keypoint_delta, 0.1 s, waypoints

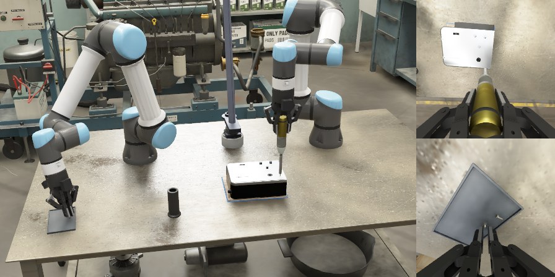R -522 1010 1576, 21 96 -18, 62 1 79, 8. L 241 757 1691, 1 100 0, 99 0 17, 37. Camera 1045, -1 43 90, 100 3 0

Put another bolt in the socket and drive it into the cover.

R500505500497500497503500504 L500506500490500498510500502
